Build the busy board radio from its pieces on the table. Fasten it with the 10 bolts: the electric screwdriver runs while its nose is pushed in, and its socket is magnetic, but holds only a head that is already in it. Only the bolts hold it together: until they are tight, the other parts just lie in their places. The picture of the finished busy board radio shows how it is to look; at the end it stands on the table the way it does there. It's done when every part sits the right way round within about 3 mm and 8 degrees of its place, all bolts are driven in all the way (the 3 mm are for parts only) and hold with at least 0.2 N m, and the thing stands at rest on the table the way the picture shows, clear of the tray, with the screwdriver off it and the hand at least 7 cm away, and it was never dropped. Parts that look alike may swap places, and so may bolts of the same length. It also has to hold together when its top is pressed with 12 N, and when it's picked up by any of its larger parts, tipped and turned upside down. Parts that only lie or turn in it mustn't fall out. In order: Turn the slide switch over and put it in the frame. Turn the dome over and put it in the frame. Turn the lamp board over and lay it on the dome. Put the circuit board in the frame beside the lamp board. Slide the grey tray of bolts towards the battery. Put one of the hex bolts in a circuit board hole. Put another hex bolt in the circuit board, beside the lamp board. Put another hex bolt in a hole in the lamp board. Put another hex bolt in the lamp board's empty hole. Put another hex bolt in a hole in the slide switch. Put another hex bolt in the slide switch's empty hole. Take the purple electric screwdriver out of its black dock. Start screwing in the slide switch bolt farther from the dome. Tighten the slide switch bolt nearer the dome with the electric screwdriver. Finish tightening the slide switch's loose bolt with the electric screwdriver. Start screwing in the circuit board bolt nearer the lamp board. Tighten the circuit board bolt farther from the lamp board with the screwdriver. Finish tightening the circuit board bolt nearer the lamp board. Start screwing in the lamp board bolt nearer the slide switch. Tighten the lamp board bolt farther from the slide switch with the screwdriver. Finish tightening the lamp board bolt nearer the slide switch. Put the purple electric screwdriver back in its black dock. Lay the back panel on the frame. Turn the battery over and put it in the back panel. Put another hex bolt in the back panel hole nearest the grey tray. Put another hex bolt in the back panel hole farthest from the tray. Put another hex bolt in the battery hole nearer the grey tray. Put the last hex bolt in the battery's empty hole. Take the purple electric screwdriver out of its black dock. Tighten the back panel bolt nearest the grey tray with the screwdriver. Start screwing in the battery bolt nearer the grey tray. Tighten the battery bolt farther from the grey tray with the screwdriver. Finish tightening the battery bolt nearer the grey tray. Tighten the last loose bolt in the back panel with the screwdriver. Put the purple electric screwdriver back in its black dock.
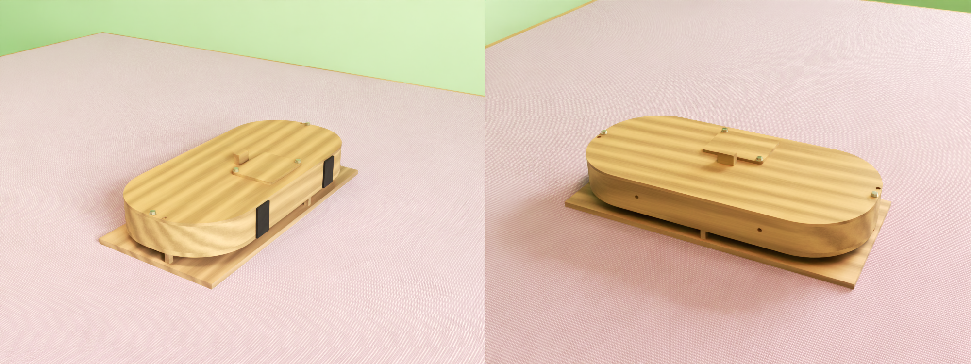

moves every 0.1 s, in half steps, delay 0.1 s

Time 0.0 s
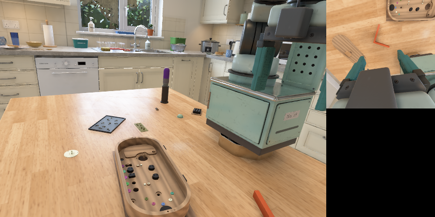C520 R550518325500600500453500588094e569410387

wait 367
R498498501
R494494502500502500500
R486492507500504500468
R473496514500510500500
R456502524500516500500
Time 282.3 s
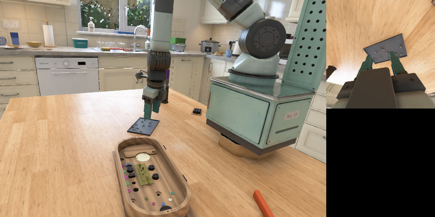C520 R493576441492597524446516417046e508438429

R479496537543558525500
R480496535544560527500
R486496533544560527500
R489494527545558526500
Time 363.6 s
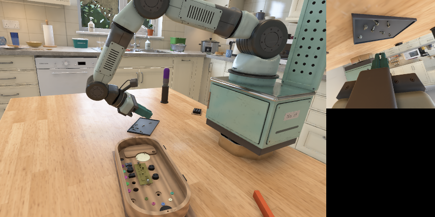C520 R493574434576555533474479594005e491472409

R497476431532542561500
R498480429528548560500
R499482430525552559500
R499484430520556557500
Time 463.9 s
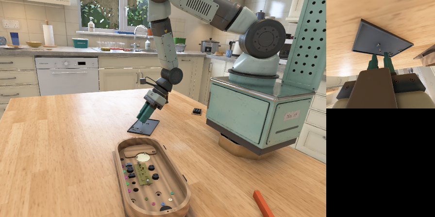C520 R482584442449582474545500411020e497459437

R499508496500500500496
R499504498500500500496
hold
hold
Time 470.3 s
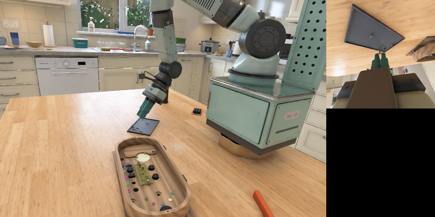C520 R482577436453582467554497416006e500452435

R501462408492450488500
R502468399494444489500
R501472396497442491500
R501474396502440493500
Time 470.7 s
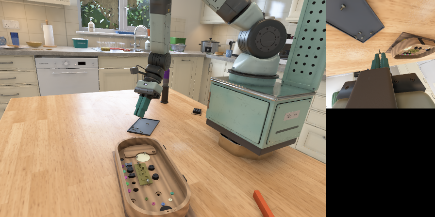C520 R482569417475583450580489441006e504443428

R501476396505440496500
R500480398508442499500
R498484399511442502500e517490411
R495490402513444508500
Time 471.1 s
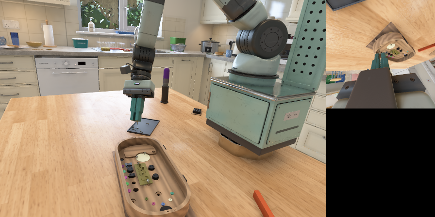C520 R482565396499585448597488478006e507439413

R493494403515448512500
R493498413513456512500
R496500429511462513500
R495502451506472511500
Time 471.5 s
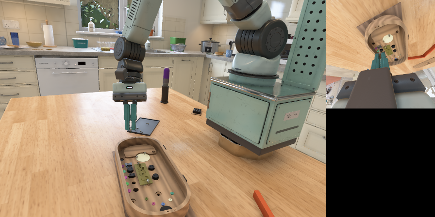C520 R481564377509591458599496512006e512438396

R497502467505482507500
R497502484
R500500494501498502500
R500500500
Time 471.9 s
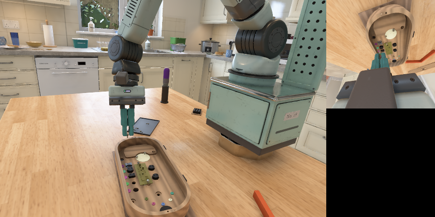C520 R480564371509592462597500523006e514438390

hold
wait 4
R500502500
R503510501502500499500e492504507
R506522504503498497500e482510521
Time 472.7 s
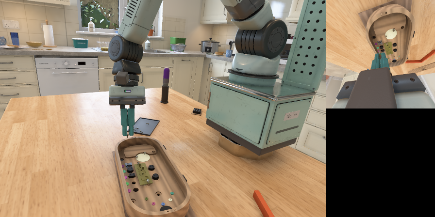C520 R480564371509592462597500523006e514438390

R508530504e472516540
R506534498501500497500e466520553
R499530492500500500500e468520558
R494520489497500503500e474518552
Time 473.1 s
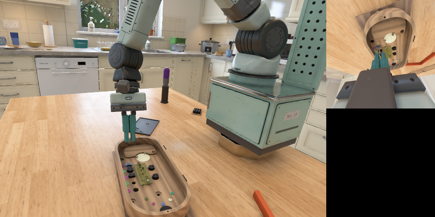C520 R482570371511593464597498524006e508441398

R492510490e482510540
hold
R499500498498500501500
hold
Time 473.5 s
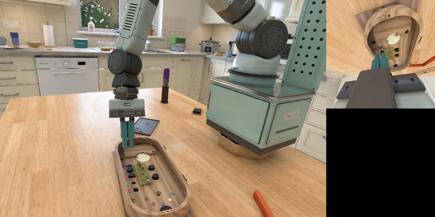C520 R480573369510592463597499524006e504444406

hold
hold
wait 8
R501504497
R502508493
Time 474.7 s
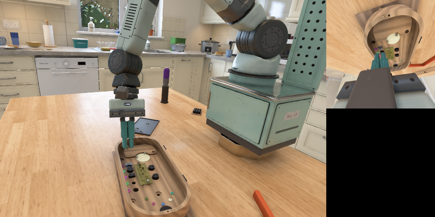C520 R481573369510592462597500524006e504444406

R504512486
R503518480
R503524480
R504526486
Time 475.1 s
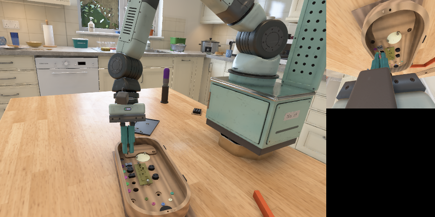C520 R481576366510592462597500524006e503446405

R502522493
R501516497
R499508498
hold
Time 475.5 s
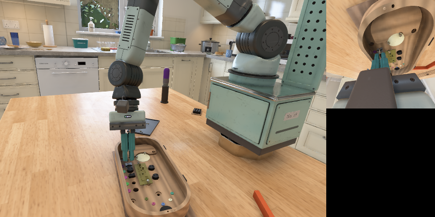C520 R481580365510592462597500524006e501450405

R500502500
hold
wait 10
R502504499
R502508499
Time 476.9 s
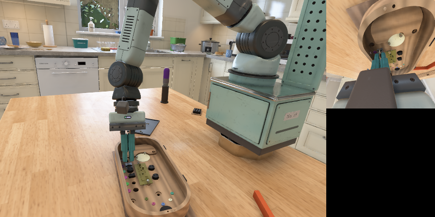C520 R481580365510592462597500524006e501450405

R502508499
R500504500
R500504500
hold
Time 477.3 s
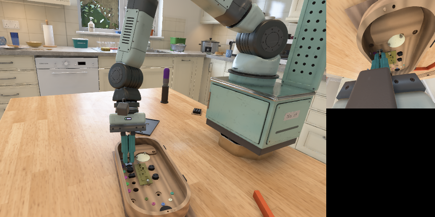C520 R482581365510592462597500524006e500451405

hold
R501502497
hold
R501502497496500499500
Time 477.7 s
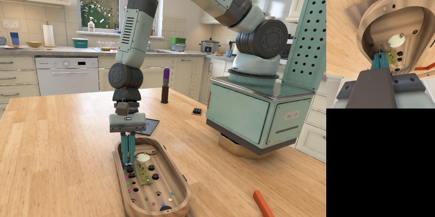C520 R482581365510592462597500524006e500451405

R499500503486500496500
R498498505476500494500
R498498505472500493500
R499500503475500494500
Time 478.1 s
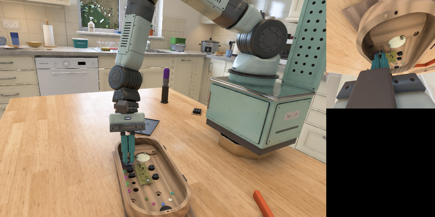C520 R482581365512587452597500524006e498454412

R499502503
R500502500
R500504500
R501504502
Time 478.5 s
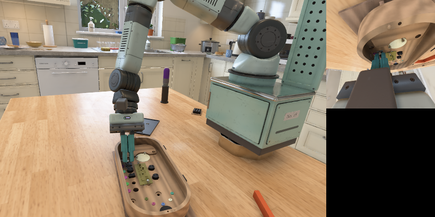C520 R481582365514582444597500524006e495459421

R501504502
R501504502
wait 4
R500502500
hold
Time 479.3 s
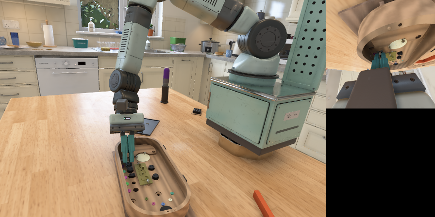C520 R482582365514582444597500524006e495459422

R503504501
hold
R501502502
hold
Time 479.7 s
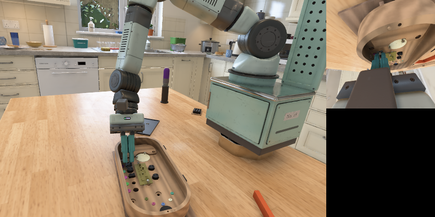C520 R482582365513582444597500524006e495459422

R499504503
hold
hold
R498502501
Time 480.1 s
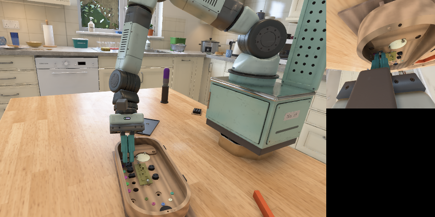C520 R482582365514582444597500524006e495459422

hold
hold
hold
R501504502
hold
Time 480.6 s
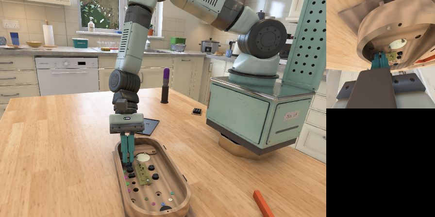C520 R482582365514582444597500524006e495459421

R501502502
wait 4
Re500498489
hold
hold
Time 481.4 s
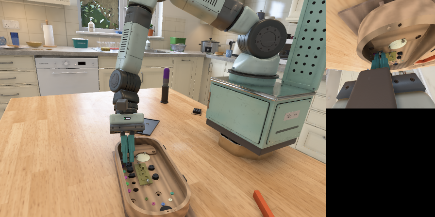C520 R482582365514582444597500524006e495459421

hold
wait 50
R501502502500500500507
hold
R499502503502500499514
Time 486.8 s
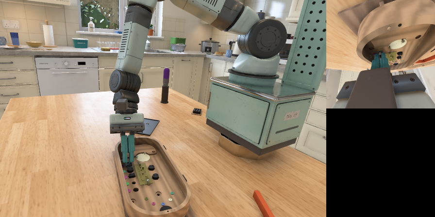C520 R482582365514582444597500524006e495459421

hold
R499500498500500500497
hold
hold
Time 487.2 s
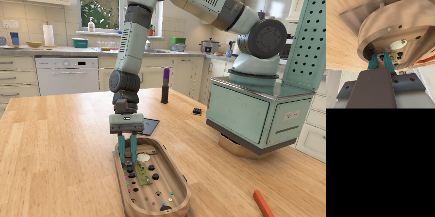C520 R481582366514582444597500524020e495459420

R500498500500500500497
hold
R500500500500500500497
hold
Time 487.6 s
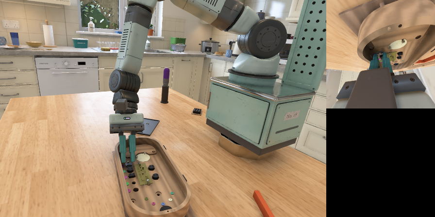C520 R481582365514582444597500524011e495458421

R500500500500500500497
hold
hold
R500498500500500500504
hold
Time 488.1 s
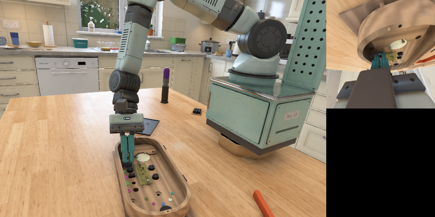C520 R481582365514582444597500524007e495459421

R500498500
R502496499
R502492499
R500480500
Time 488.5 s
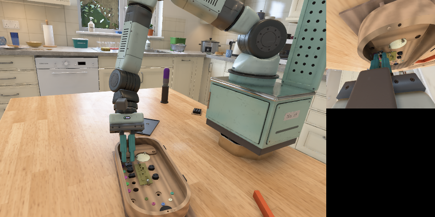C520 R482581365514582444597500524011e496458420

R499464498
R498448501503500501500
R498440507503502501525
R500446523506504500500
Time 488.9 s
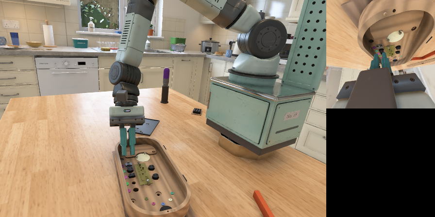C520 R481575365513582445597500524011e499452419

R500458542512506498500
R506472564518508496500
R511484583522512496500
R510496600527516497500
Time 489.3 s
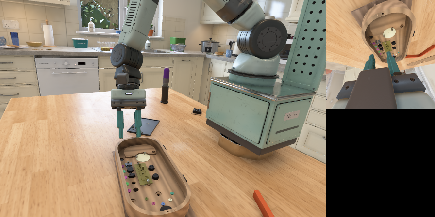C520 R482566373512586451598498520036e505441417

R509502607527518499500
R506508612527518499500
R507512610527518499500
R509512609527518499500
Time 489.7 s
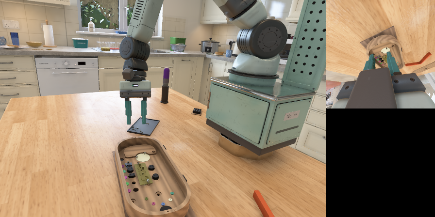C520 R484566395508594466600494506036e510435417

R509512609526518501500
R512512610524518502500
R510512607524518502500
R510512607522518503500
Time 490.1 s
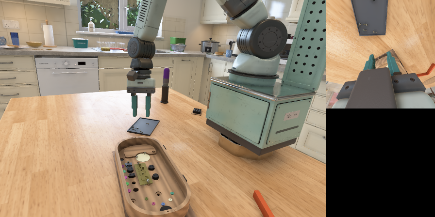C520 R486568418504598482600494492036e511434419

R510516605520518503500
R509522590516516503500
R506530570513512502500
R505538549509508501500
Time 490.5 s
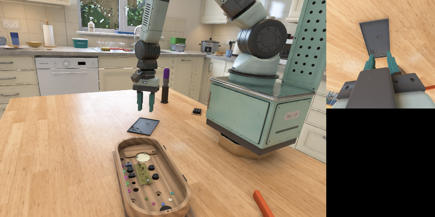C520 R488571438501600496598498479036e509436424

R504546530505504502500
R503546514503502501500
R502542506
R500528500
